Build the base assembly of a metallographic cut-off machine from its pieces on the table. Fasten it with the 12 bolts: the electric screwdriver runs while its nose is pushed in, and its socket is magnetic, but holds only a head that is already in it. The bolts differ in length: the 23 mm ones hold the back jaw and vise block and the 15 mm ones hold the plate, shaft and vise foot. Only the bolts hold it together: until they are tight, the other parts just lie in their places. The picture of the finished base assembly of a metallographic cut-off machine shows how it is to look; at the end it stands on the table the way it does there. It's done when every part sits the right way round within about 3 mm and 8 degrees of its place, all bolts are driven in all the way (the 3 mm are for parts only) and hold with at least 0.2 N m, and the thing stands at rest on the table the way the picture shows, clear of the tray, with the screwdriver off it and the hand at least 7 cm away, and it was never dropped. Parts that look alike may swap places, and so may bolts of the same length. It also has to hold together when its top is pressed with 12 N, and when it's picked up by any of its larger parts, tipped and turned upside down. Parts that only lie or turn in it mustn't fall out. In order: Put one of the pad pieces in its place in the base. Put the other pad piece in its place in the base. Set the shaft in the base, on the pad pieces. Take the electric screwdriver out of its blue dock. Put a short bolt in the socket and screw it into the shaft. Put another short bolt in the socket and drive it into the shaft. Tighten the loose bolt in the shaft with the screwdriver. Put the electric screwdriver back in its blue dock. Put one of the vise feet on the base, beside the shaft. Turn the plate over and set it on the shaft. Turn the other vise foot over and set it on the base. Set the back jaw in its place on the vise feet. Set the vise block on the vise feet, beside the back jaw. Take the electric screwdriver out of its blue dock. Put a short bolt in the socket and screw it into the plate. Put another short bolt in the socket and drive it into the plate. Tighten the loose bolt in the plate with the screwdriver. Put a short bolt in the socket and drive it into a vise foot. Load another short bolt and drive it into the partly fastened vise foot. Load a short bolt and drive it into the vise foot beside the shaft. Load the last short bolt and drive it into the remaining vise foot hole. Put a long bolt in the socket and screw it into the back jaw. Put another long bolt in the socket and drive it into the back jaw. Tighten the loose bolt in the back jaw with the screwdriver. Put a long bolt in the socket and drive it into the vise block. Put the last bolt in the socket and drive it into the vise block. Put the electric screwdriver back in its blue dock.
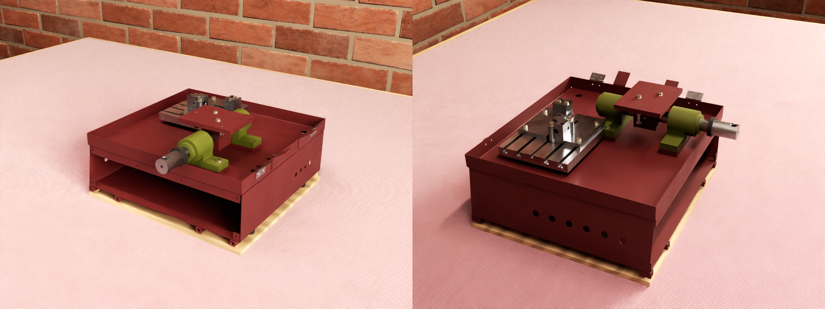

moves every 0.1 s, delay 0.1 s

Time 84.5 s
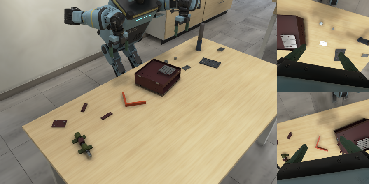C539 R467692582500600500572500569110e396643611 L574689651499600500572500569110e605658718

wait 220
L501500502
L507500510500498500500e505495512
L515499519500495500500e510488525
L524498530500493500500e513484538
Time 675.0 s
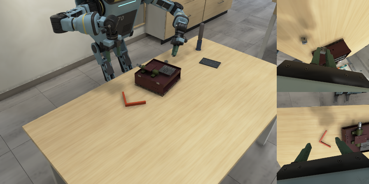C539 R461688562500600500557500582080e386641580 L564735651473576442535452420019e578685762

L487488460483534478500
L487488459483533477500
L487488459483532476500e499500463
L487488460482532477500
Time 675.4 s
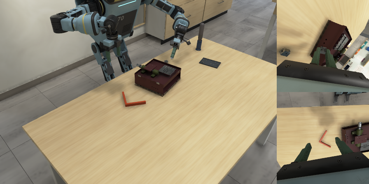C539 R461688562500600500557500582080e386641580 L558730633467572438476431432019e578688747

L487487460482532477500
L487488461482532476500
L486486461481531476500
L485487461480530476500
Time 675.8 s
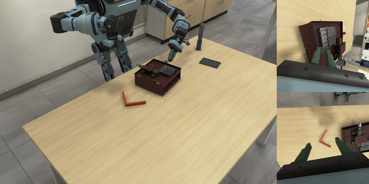C539 R461688562500600500557500582080e386641580 L552724616461567437428435475019e576687730

L485487461479530476500
L485487461478529476500
L486486461478528476500
L487489464479526477500
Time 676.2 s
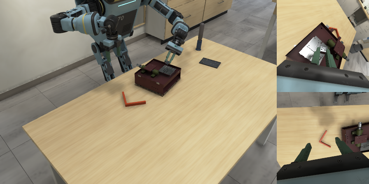C539 R461688562500600500557500582080e386641580 L546718599456561435410466529019e571687714

L491500472483521481500
L495510481488514487500
L498514490494507493500
L500512497
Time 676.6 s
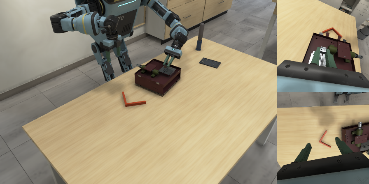C539 R461688562500600500557500582080e386641580 L542719588452558434418497557019e564686702

L500508500
L500505500
L500503500
L500502500
